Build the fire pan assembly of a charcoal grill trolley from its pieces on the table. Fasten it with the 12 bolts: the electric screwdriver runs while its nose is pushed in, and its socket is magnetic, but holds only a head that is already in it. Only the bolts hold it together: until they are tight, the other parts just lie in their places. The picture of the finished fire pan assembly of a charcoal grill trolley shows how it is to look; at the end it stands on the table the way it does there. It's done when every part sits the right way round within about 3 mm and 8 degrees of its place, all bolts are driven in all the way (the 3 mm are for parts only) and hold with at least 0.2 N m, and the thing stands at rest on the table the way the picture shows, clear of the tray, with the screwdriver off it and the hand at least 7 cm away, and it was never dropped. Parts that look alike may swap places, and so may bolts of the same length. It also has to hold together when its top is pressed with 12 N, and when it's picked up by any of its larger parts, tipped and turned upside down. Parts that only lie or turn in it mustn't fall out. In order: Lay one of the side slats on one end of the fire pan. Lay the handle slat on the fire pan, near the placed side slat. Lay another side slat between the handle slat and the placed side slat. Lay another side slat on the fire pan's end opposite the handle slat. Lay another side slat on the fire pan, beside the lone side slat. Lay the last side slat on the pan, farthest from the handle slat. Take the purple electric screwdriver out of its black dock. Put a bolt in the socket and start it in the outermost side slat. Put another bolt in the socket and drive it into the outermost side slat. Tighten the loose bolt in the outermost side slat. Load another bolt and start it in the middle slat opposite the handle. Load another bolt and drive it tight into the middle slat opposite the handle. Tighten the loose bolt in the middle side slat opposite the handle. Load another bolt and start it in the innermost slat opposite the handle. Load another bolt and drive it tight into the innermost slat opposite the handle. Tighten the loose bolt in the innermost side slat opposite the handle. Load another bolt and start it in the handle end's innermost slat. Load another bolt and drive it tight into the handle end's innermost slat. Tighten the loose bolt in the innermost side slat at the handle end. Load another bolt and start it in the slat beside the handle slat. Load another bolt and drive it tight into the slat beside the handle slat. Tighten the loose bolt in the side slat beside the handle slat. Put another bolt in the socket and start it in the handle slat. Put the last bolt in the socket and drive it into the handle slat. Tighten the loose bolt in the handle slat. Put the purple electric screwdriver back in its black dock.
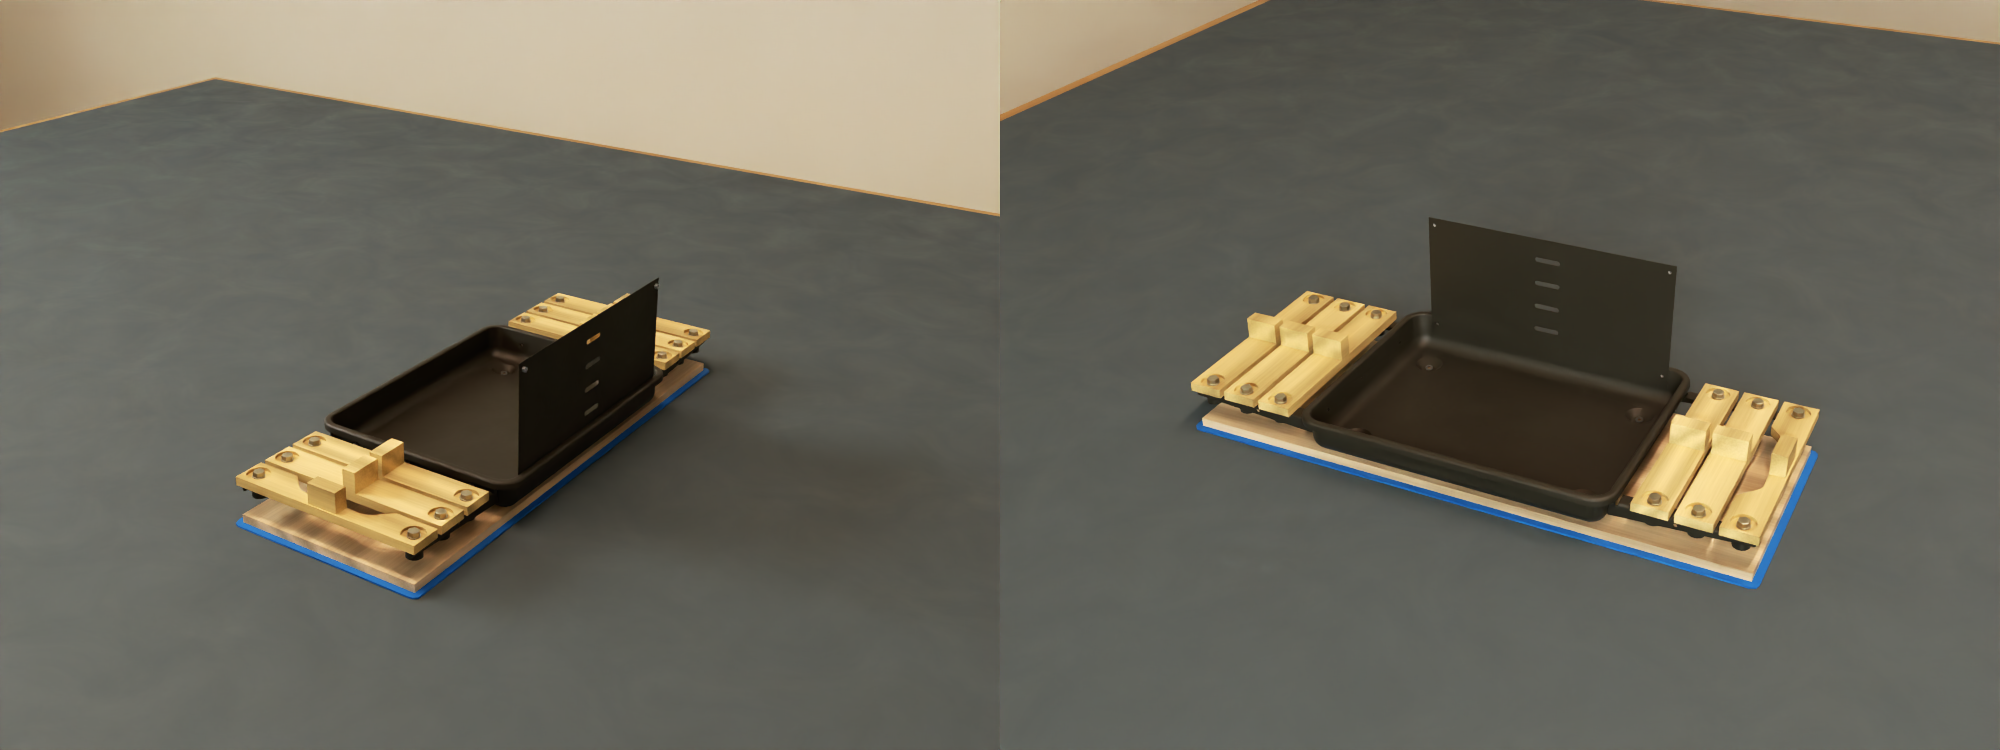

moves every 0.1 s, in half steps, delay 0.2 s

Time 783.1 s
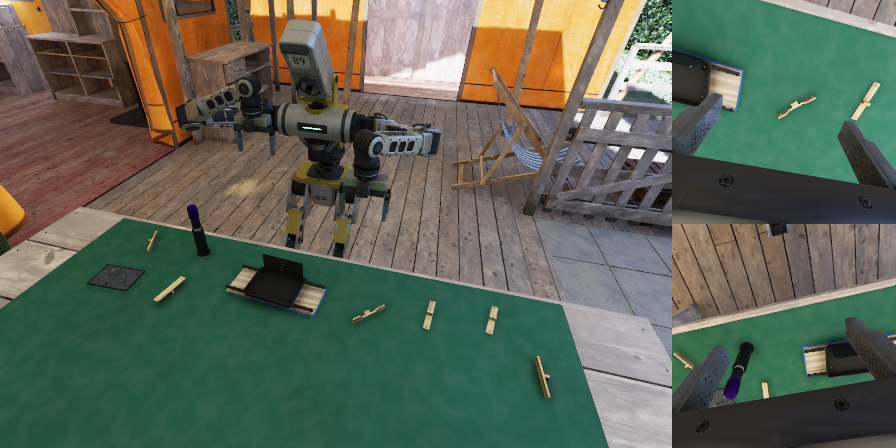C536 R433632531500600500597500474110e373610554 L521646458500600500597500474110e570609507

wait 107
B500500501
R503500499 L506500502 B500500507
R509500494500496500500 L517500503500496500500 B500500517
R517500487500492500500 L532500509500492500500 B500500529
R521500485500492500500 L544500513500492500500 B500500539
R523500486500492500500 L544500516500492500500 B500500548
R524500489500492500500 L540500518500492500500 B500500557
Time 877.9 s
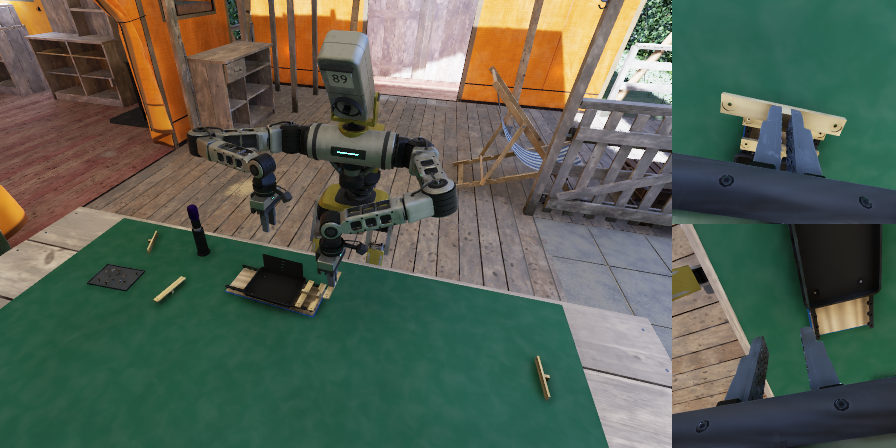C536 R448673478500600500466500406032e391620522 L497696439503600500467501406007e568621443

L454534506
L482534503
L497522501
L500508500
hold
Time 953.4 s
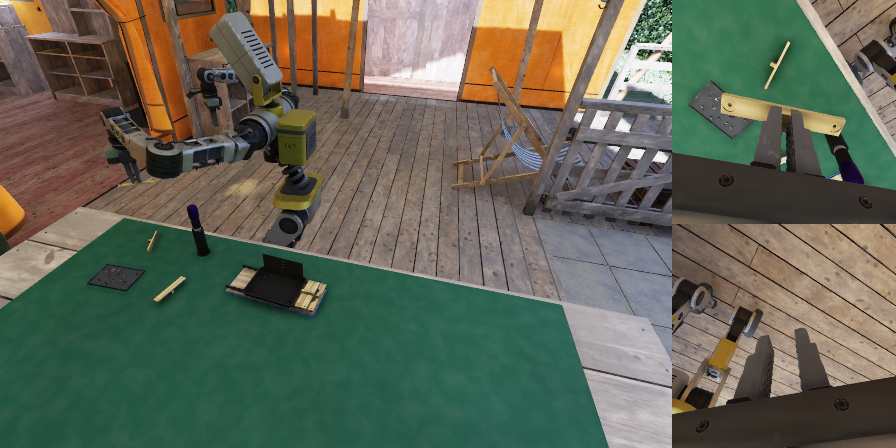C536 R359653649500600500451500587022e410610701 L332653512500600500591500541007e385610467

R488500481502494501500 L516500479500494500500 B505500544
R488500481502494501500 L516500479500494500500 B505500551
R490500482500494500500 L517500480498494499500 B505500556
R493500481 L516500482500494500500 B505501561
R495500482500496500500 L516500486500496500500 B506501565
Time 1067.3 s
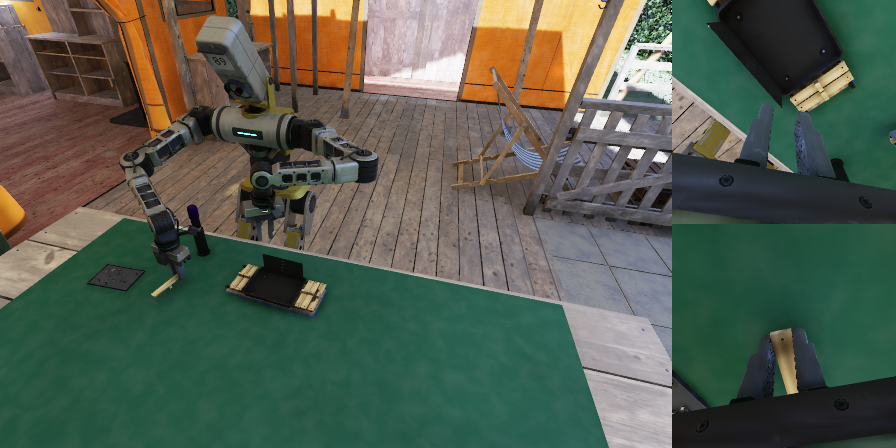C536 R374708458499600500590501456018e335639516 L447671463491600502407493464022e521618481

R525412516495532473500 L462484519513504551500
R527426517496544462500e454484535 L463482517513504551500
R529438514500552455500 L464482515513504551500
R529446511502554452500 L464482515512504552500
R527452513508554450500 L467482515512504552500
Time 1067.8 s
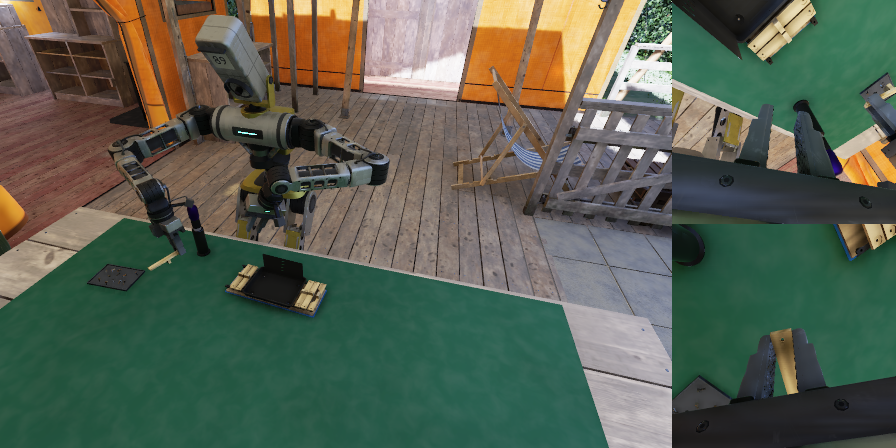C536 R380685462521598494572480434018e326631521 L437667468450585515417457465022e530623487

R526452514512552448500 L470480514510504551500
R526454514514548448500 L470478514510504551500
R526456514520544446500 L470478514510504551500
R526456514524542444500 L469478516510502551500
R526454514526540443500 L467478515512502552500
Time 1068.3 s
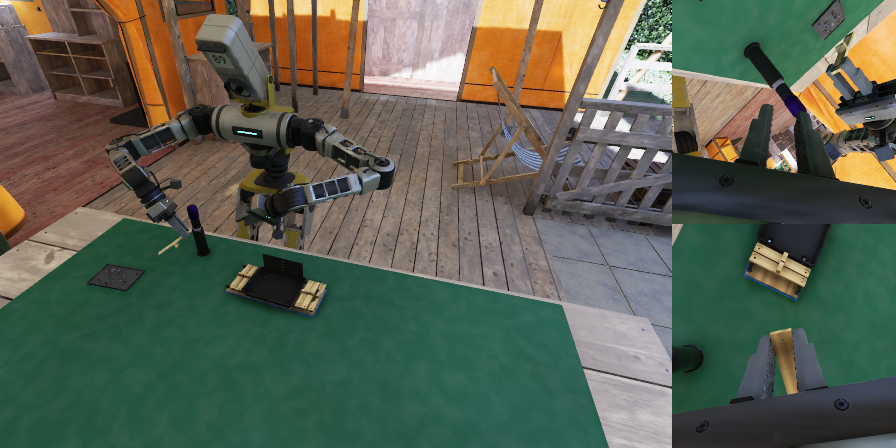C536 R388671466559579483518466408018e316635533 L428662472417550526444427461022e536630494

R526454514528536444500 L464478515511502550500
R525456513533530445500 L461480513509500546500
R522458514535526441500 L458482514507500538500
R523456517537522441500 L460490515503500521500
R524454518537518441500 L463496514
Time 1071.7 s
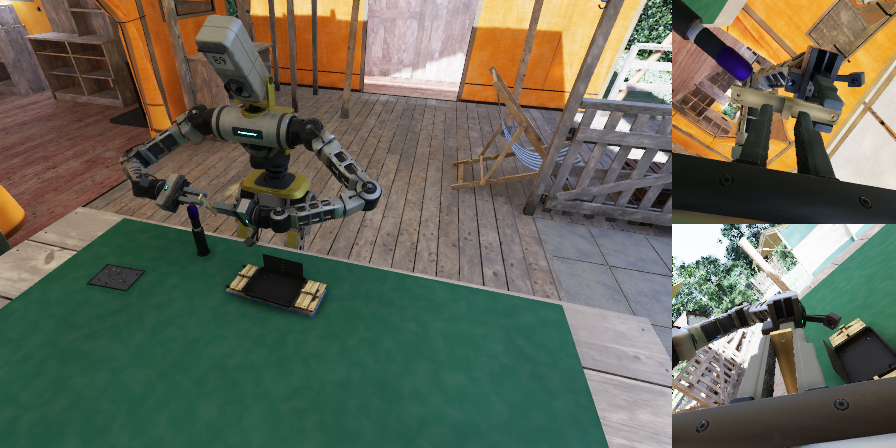C536 R402645476596501471475549417018e312653553 L408656480404500529485413452022e527649492

L479496503501500503500
L476498504
L482500503499500502500
L492500502
hold
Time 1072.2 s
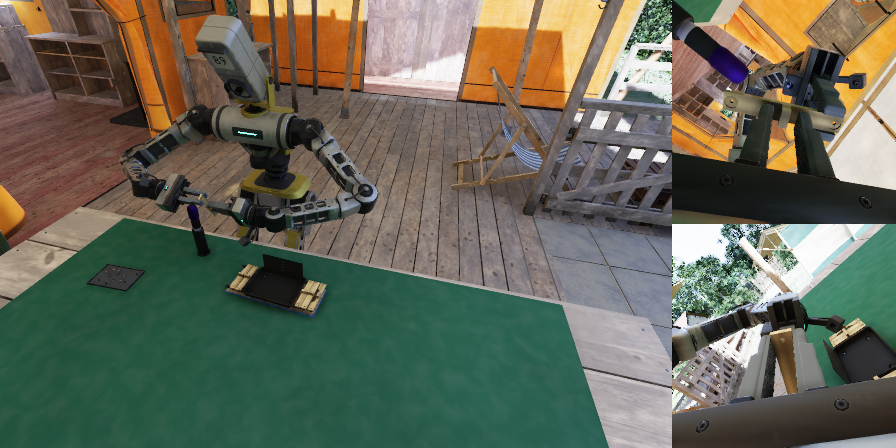C536 R402645476596501471474549417018e312653553 L404655481404499529487413452022e524651491

hold
L500500500500500500478
hold
hold
hold
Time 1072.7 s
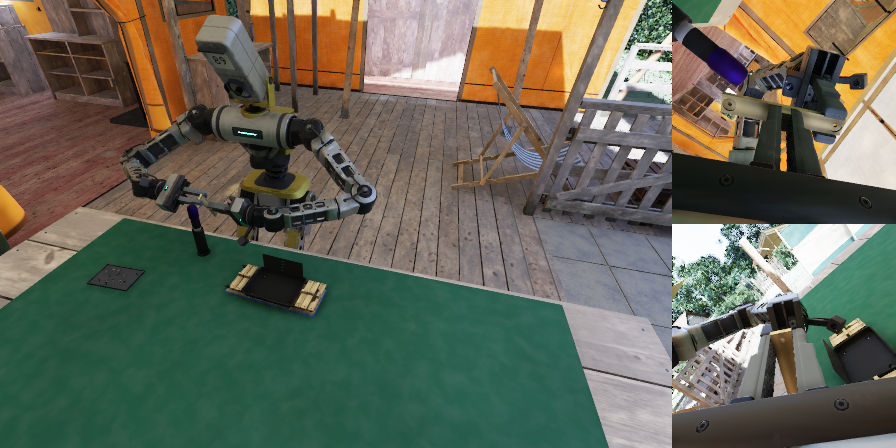C536 R402645476596501471474549417018e312653553 L403655481404499529487413453007e523651490

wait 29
R500500500500500500515
R500500500500500500514
hold
hold
R497500501 L503500499
R483498504 L515500495501500498500
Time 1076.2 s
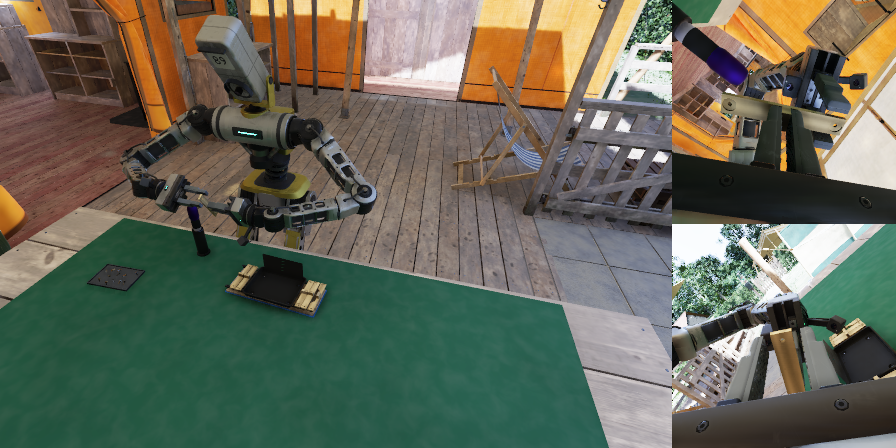C536 R402645476596501471474549417032e312653553 L403655481404499529487413453007e523651490

R469498509 L528502489503500492500
R459500512503500507500 L538512484509500475500
R455504514505500518500 L541526481514498455500
R452510517510500537500 L534536479517494440500
R450516516515500555500 L524542480517490435500
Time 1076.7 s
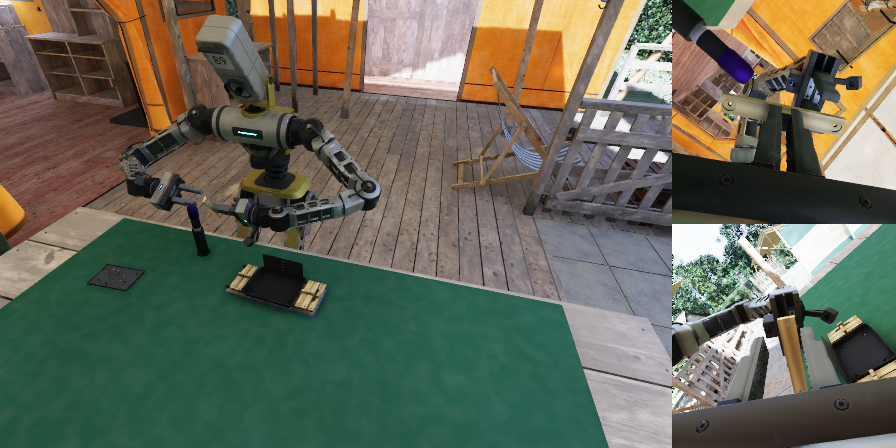C536 R396645477596503471473549417032e310651557 L409656479405506529479416450007e527646491

R451520514519500564500 L517544480518486434500
R453522515520500565500 L516546479516482434500
R453520515520500565500 L514546478513478435500
R451520514519500567500 L513548480513474435500
R451518514518500566500 L511550479510472435500
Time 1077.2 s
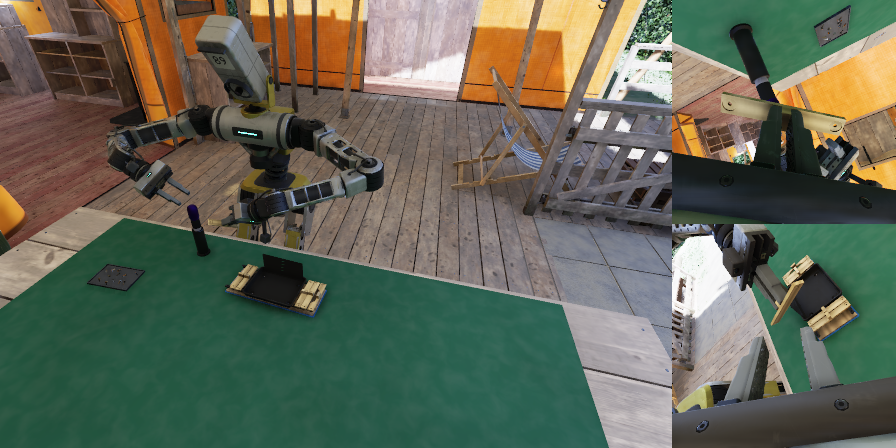C536 R383650482582552475451542424032e304633558 L415668473421555525444449435007e526625484

R450516516518500566500 L511550479505470437500
R447514516519500567500 L508552479501466439500
R442514517519500564500 L508558479497464441500
R438514520517498558500e516462467 L508566479494462442500
R438512523516498550500 L507568478490464444500e387490481
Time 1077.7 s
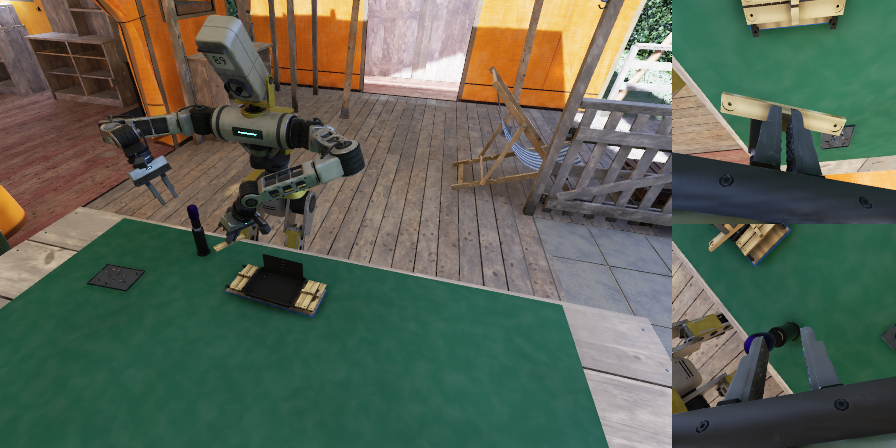C536 R371654486541590487432521429032e306621547 L418680468456589514443485419007e507609475

R451510518510500530500e501486498 L503570483491474461500
R465508511504500512500 L502568489495486478500
R482502505 L499548494496494491500
L499536502
R500500500 L500516500
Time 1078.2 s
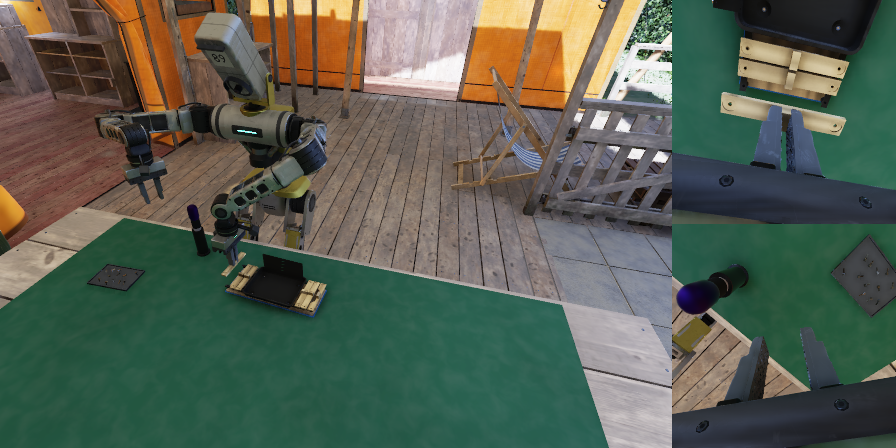C536 R355657491500600500428499431032e308615544 L420700463500600501467501406007e481607470

hold
hold
hold
L498500499
hold
hold
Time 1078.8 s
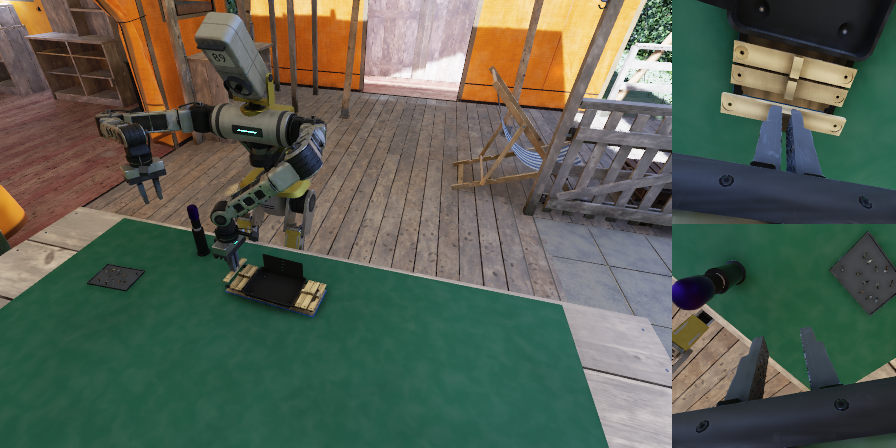C536 R354658491499600500428499430032e307615545 L420704463501600500468500405007e479610470

hold
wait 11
L500504500
L500512500
L500516500
L500518500
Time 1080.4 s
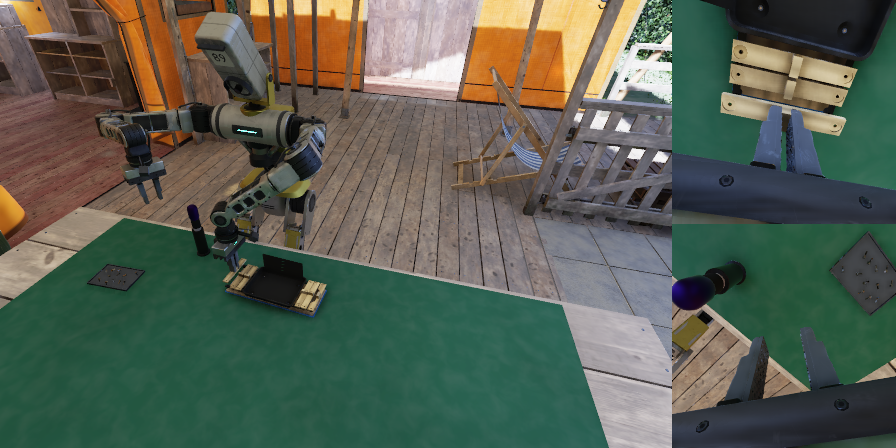C536 R354658491500600500428499430032e307615545 L419705463501600500468500405007e479610470

L500516500499500502500
L500512500
L501508498
L501508498
hold
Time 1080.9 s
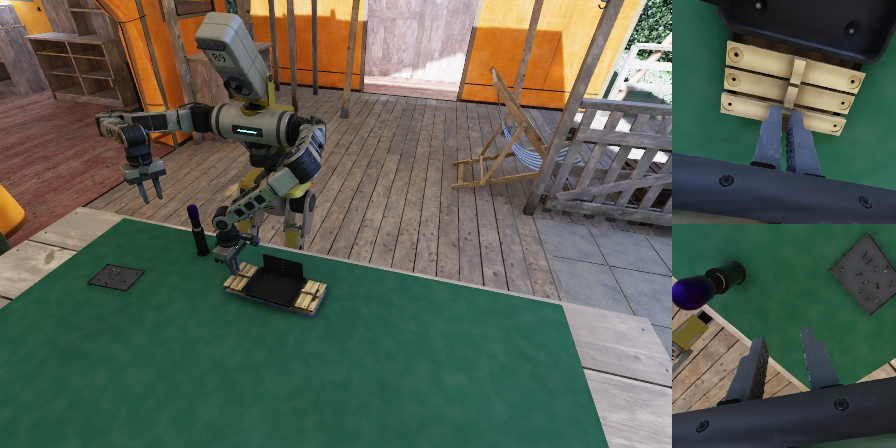C536 R354657491500600500428499430032e307615545 L419709463500600500468500405007e478613469

hold
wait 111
L500500500500500500515
hold
hold
hold
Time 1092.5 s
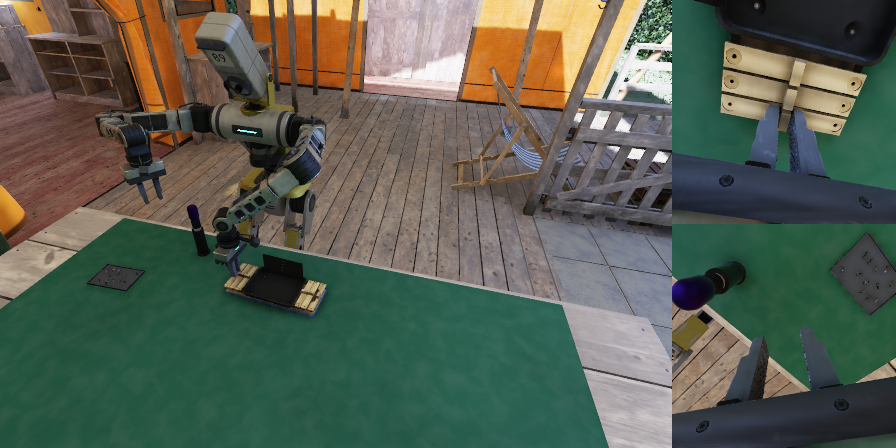C536 R354658491500600500428499430032e307615545 L420710462500600500468500405022e478614469

R497500501 L500498500
R481500504 L499486502
R462500511 L499468502500502500500
R438500520 L495450504500512500500
R423500525 L490440508501526498536
R432500521 L480428516501542498500
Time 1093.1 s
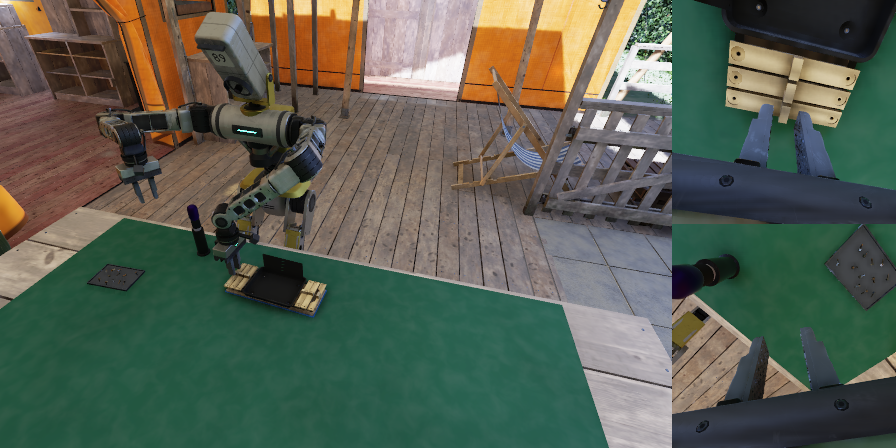C536 R350658492500600500428499430032e306615548 L419707463500600500468500405022e479611470

R454500513 L470420528502556501500
R477500507 L463420536500564500500
R493500503500500500500 L458422540500566500500
L454428542500566500500
L452434543500566500500
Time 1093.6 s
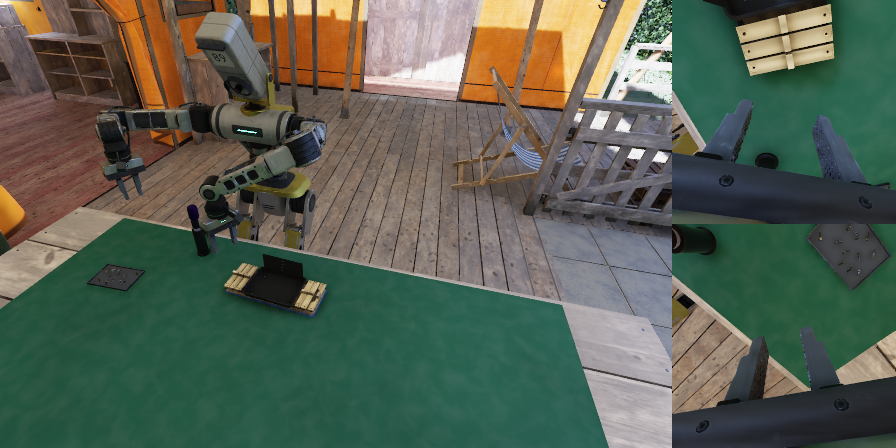C536 R335657497500600500428499430032e302616560 L413687468500600500431500427058e478601471

L451438544501568498500
L449440543501568498500
L446442544500566500500
L443446545500566500500
L441454548500566500500
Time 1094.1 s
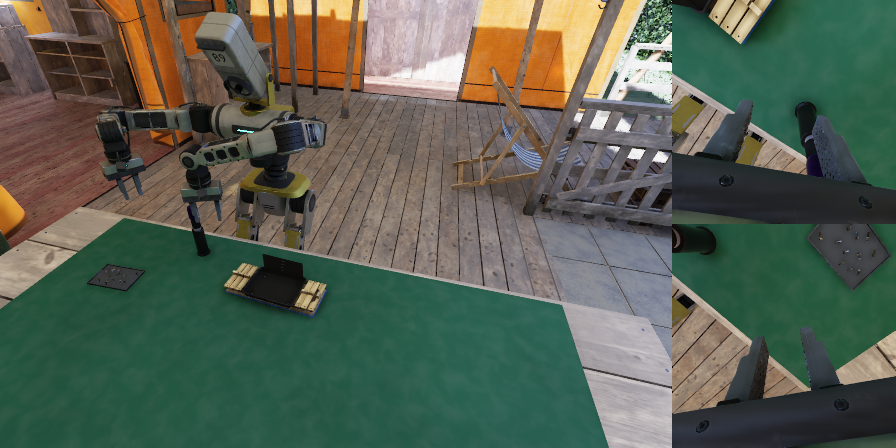C536 R335657497500600500428500430032e302616560 L399667482501600500401501490058e469595474

L443462549500564500500
L449474543500552500500
L456490536502538501500
L468512527502522501500
L481528519
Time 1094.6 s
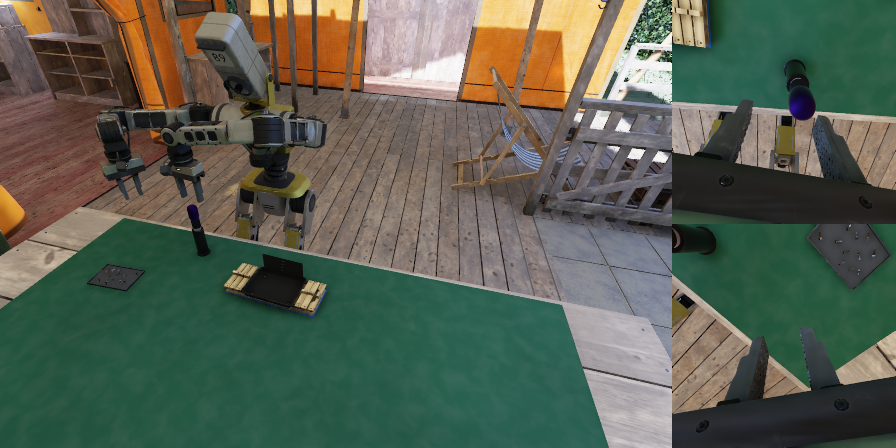C536 R335657497500600500428499430032e302616560 L385656493501600500409501541058e455593479

L492534509e489508502
L499528502
L501516498
hold
hold
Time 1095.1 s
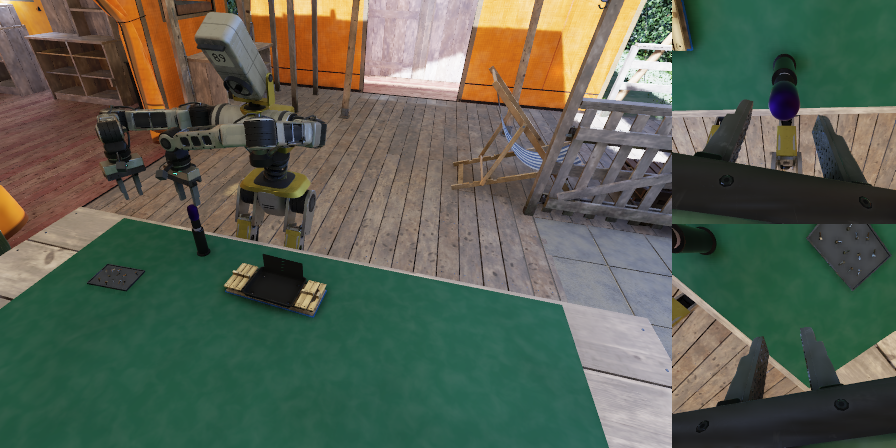C536 R335657497500600500428499430032e302617560 L380663498501600500413500550058e449595481

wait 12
L500508500
L500522500
L500536500
L500544500
L500546500
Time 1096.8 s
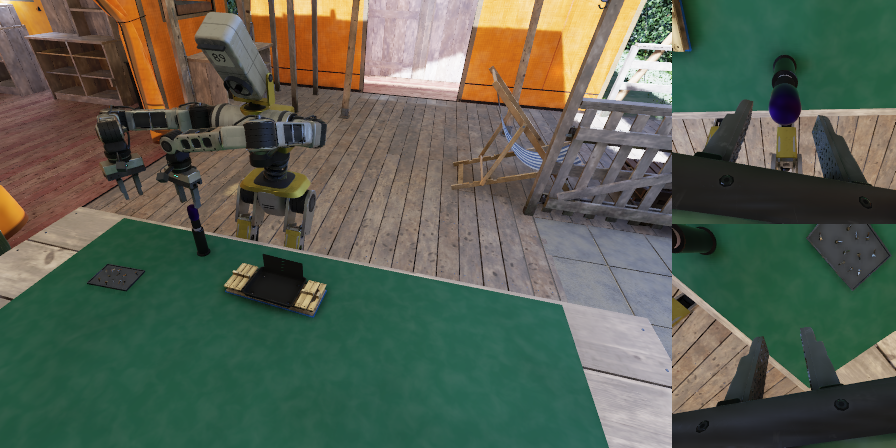C536 R335657497500600500428499430032e302617560 L380664497500600500413500550058e449597480

L500546500499500502500
L500540500
L500534500
L500522500
hold
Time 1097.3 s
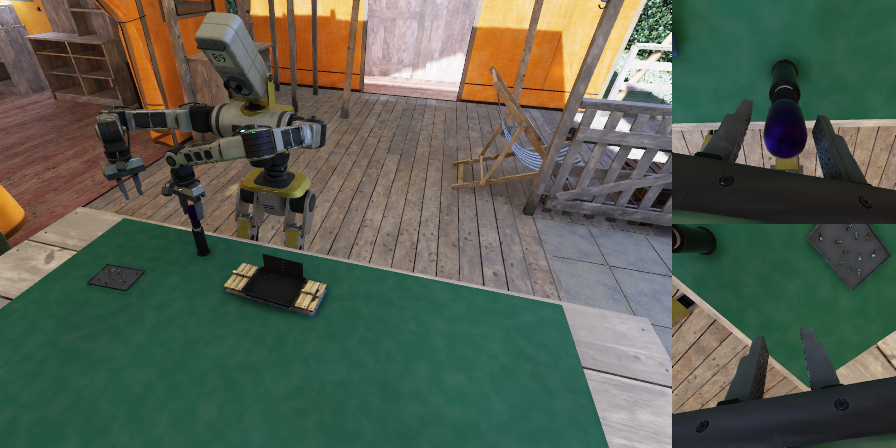C536 R335657497500600500428499430032e302617560 L380676498500600500413500550058e447602479

hold
L499500502500500500460
L498500499500500500460
L498500499500500500460
L500500500500500500465
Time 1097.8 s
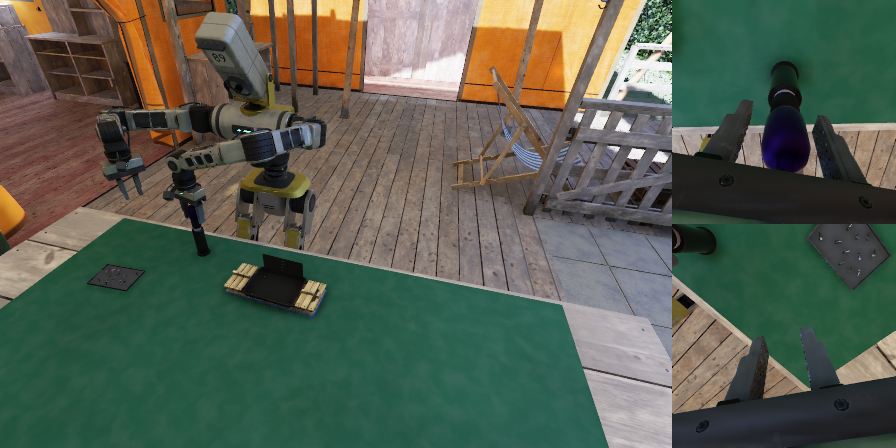C536 R335657497500600500428499430032e302617560 L380680498500600500413500550056e447604479

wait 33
L501488498
L501472498
R500500500 L500452500
L499438502
L500428500
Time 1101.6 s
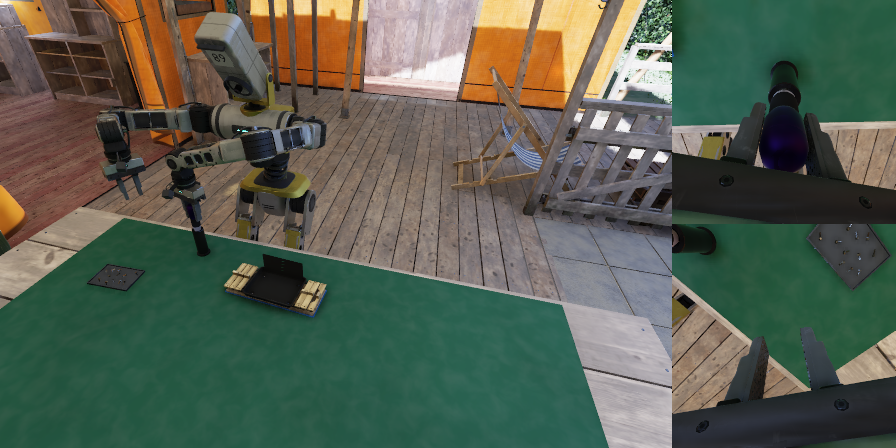C536 R335658497500600500428500430032e302617560 L380677497500600500413500550035e447603479

L498428499
L498430499
L497434501
L500444496501500503500
L503460488502500508500
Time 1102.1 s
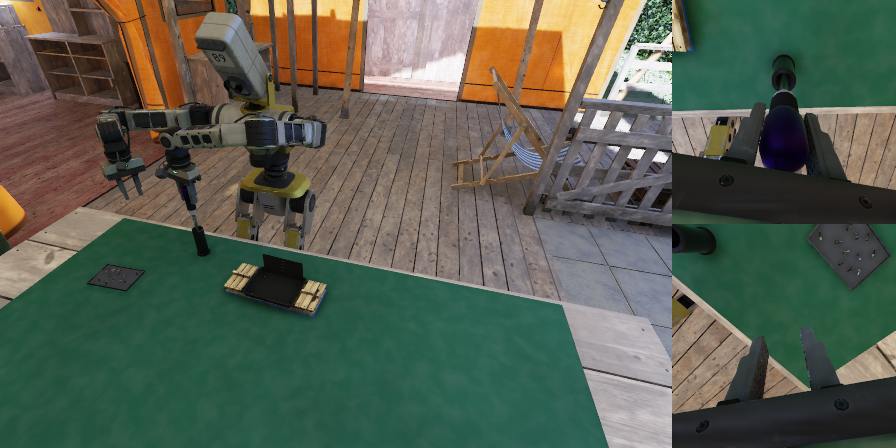C536 R335658497500600500428500430032e302617560 L380659497500600500413500550035e450594481

L513478473505500518500
L523492453507500526500
R501500498 L532500435507498530500
L536500424507500530500
L540502421508500529500
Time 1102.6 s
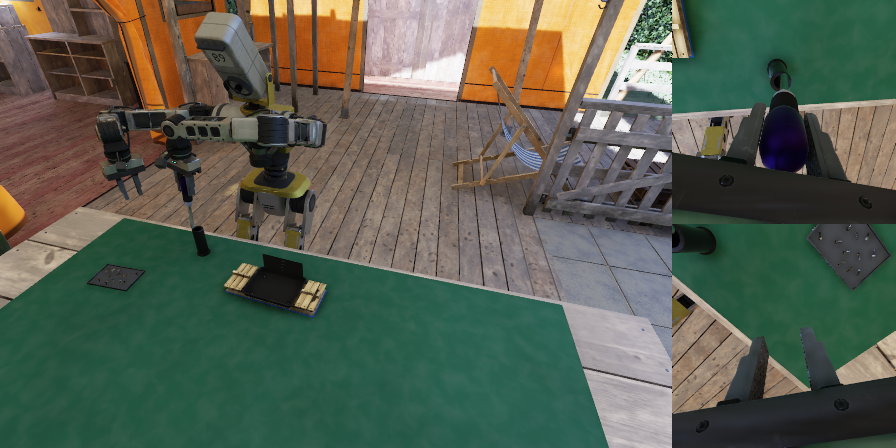C536 R335658497500600500428500430032e302617560 L382650493490599503414490550035e460592477

L541506420507500526500
L543508421504500519500
L541506424503500514500
L533502440502500508500
L523500456
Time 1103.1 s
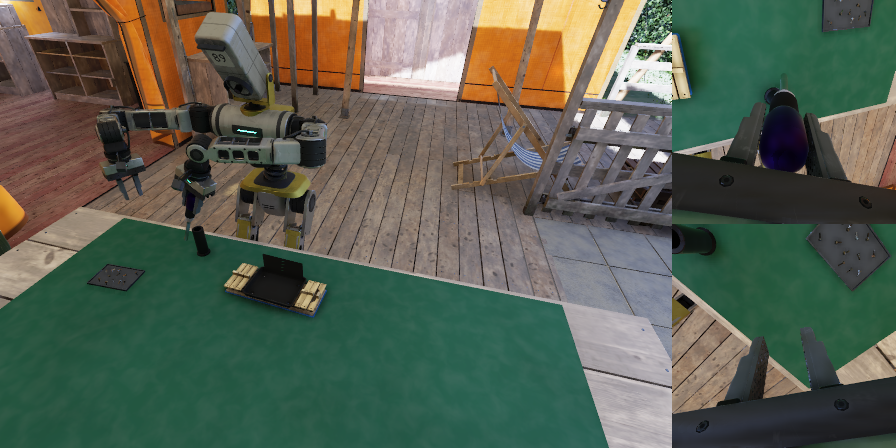C536 R335658497500600500428499430032e302617560 L393652470463592510420463548035e485603471

L513498475
L505498492
L501498498
hold
hold
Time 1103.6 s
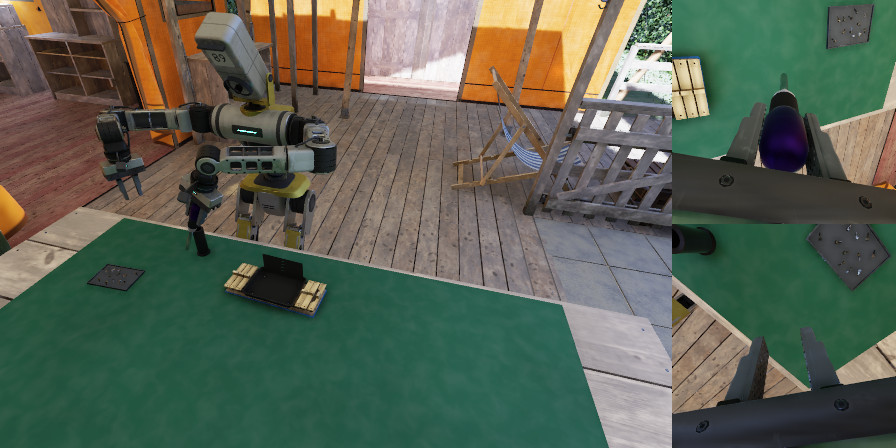C536 R335658497500600500428500430032e302617560 L399652459460591511422460547035e491607471

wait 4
B503500500
B512500500
B521500500
B523500500
B514500500
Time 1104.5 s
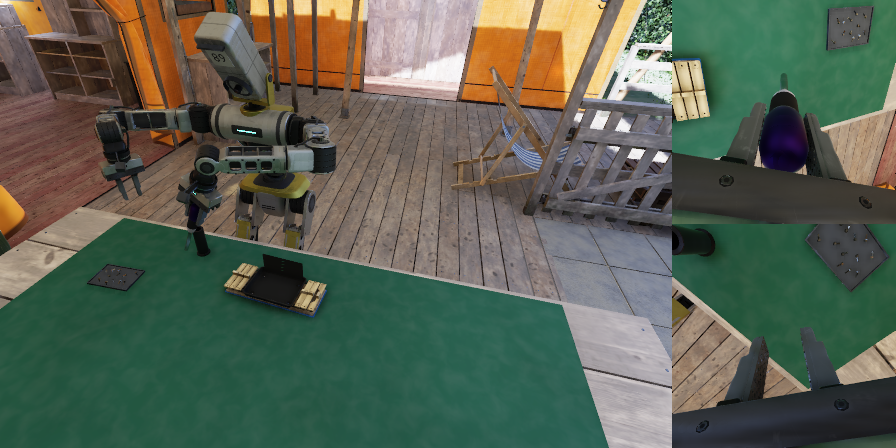C536 R335657496500600499428499430032e302617558 L398652459460591510422460547035e490607469

hold
hold
hold
hold
hold
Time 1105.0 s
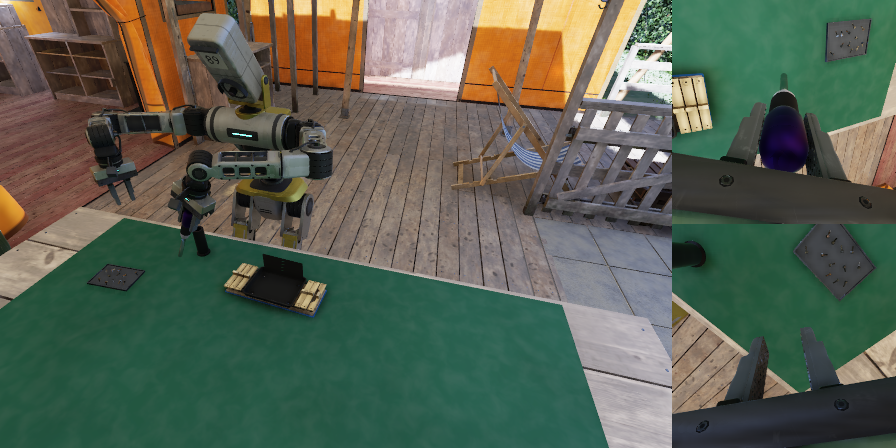C536 R333657489500600500428499430032e300617552 L396652452460591510422460547035e488607463

hold
hold
hold
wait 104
R499510494500498500500
R495524485500494500540
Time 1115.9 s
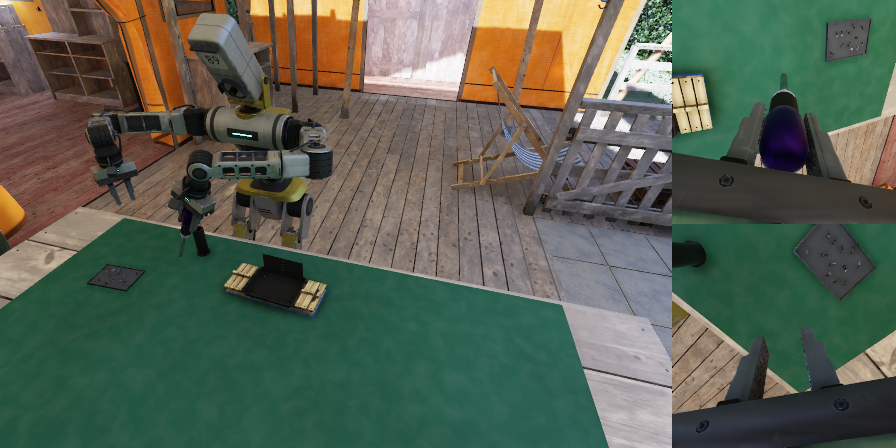C536 R333658489500600500428499430032e300617552 L396652451460591510422460547035e488607463

R489542472500486500540
R486560458500476500538
R485572448500466500500
R488580445500458500500
R485582445500456500500
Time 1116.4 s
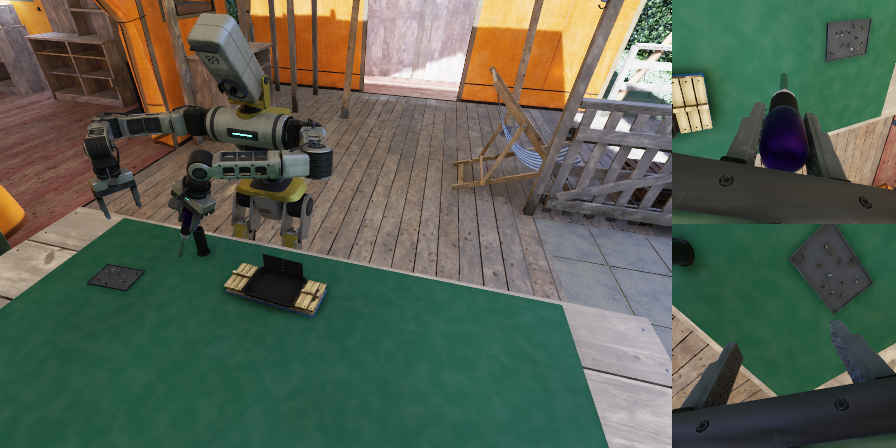C536 R331666483500600500436500423084e301620548 L396652451460591510421460547035e488607463

R483584449498458499500
R483582449497466501500
R483578449497476501500
R486562458500486500500
R492542471
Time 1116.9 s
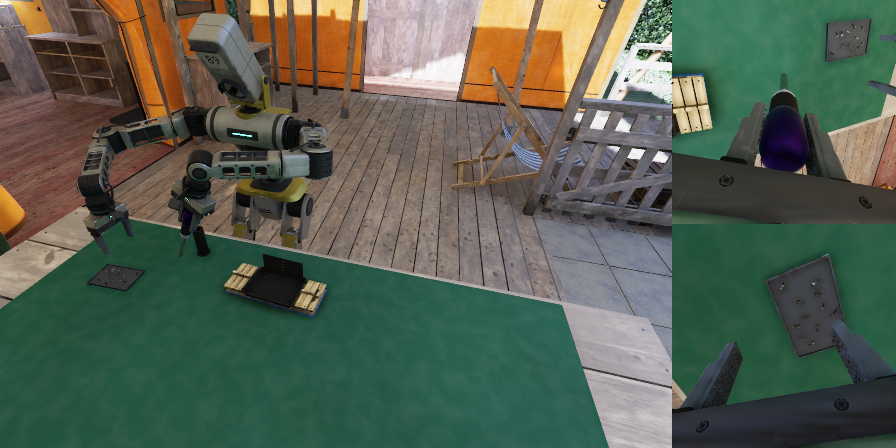C536 R326689468500600500468500405084e305628537 L396652451460591510421460547035e488607463

R496522483497500501500
R499508494
hold
hold
hold
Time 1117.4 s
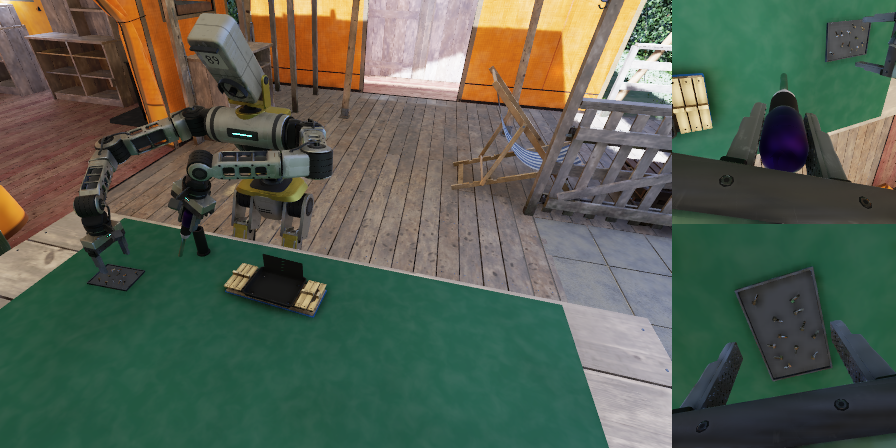C536 R324699462500600500474500403084e309632531 L396652451460591510422460547035e488607463

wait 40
R493504500500502500460
R479512503500508500460
R459520509500516500460
R438528515500528500464
R435536516500534500500
